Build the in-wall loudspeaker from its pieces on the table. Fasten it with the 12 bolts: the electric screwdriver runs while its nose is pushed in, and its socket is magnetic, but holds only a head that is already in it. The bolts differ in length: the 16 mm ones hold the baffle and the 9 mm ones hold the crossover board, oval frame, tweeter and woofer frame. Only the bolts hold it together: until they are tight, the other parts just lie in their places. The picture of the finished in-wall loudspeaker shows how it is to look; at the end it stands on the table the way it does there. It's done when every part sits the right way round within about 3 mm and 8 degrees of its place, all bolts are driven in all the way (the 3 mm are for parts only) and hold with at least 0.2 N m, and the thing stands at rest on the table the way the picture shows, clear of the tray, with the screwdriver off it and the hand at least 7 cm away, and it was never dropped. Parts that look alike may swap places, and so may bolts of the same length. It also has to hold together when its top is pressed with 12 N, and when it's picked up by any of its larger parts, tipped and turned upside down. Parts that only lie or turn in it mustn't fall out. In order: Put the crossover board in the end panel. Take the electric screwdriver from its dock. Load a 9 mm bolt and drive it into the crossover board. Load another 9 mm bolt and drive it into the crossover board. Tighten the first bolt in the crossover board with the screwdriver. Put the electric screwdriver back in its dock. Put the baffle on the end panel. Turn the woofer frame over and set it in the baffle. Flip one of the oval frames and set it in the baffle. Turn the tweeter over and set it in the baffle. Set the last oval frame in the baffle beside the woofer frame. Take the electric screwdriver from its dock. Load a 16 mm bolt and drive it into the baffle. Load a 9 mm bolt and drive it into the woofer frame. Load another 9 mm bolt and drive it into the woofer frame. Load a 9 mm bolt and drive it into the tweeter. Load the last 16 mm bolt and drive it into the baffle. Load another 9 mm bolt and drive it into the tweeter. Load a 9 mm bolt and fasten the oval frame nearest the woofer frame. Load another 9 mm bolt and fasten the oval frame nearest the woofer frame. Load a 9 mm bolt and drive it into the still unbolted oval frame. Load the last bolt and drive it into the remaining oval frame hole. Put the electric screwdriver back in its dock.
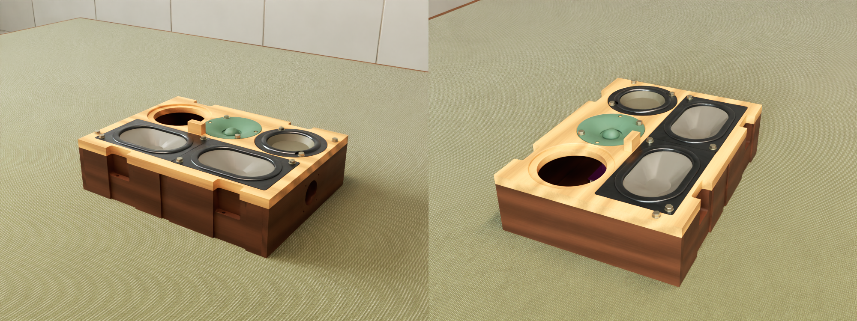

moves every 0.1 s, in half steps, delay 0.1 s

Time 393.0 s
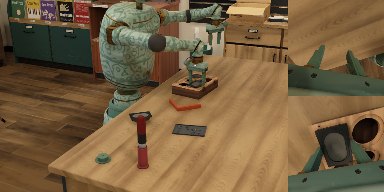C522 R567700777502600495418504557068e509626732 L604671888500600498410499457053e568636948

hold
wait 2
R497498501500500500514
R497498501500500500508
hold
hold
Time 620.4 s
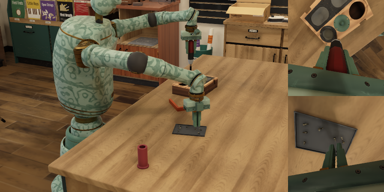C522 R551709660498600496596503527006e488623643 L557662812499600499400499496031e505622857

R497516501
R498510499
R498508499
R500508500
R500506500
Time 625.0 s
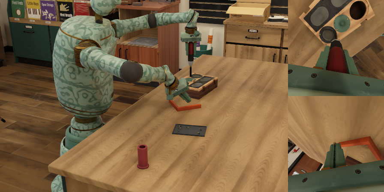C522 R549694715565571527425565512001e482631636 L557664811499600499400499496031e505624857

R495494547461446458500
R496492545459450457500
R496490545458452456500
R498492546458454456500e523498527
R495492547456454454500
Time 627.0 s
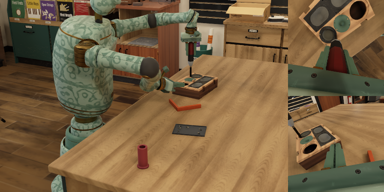C522 R544691750584522550551500414001e499635662 L557664811499600499400499496031e505623857

hold
hold
hold
L499504502
L499496502
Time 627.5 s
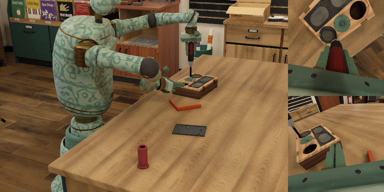C522 R544691750584522550551500414001e499635662 L557664811499600499400499496031e505623857

L499492502
L497490501
L498478499
L499458497
L494452475502492501500
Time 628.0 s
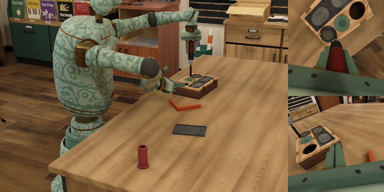C522 R544691750584522550551500414001e499635662 L557661812499600499400499496031e505622857

L487460443502480501500
L482468420501472498500
L478472408500468500500
L475474403500466500500
L475476403500464500500
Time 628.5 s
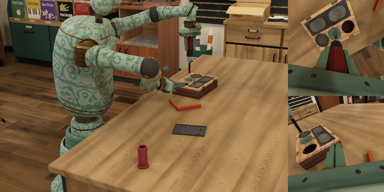C522 R544691750584522550551500414001e499635662 L553652793499600500403499474031e508613848

L477476404498466499500
L477476404498466499500
L477476404500466500500
L476476401500466500500
L477476404498466499500
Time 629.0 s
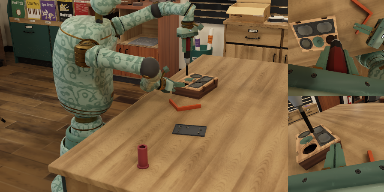C522 R544691750584522550551500414001e499635662 L548646766499600500417499445031e513603830

L476476408498466499500
L482486429500474500500
L487502456501484498500
R499500502 L494510481
L498508493498498499500
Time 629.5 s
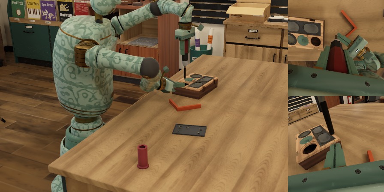C522 R544691750584522550551500414001e499635662 L543645747500600500432500427031e513597812

hold
hold
hold
hold
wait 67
L495504503
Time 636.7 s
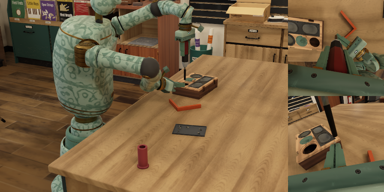C522 R544691750584522550551500414001e499635662 L544645747500600499432499427031e513597812

L490514505
L490516505
L495508503
L497502501
R498498499 L497500501
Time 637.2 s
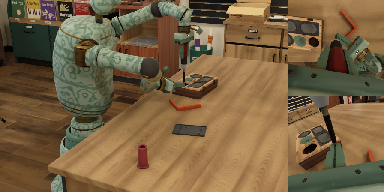C522 R544691750584522550551500414001e499635662 L542649748500600499432499427031e513599814

L497500501
L498500499
L498500499500506500500
L498498499500516500500
L500498500500532500500
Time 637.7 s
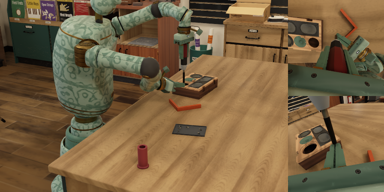C522 R544691750584522550551501414001e499635662 L542650748500600499428499430031e514600814

L500498500500548500500
L500498500500556500500
L499498502500558500500
L497498503501558498500
L496498501501558498500
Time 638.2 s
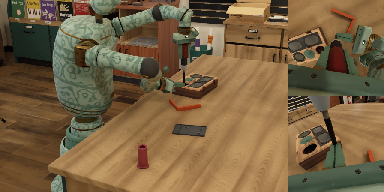C522 R544691750584522550551500414001e499635662 L542650749499600499404499473031e516605815

L496496499502558501500
L497496497502558501500
L499498497500558500500
L500498500500558500500
L499498502500556500500e507528498
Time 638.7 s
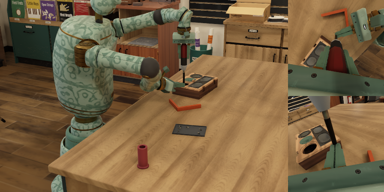C522 R544691750584522550551500414001e499635662 L542650749499600500403499523031e517609814

L497498501500556500500
L497498501500558500500
L497496501500558500500
L496498501500558500500
L498498499500558500500
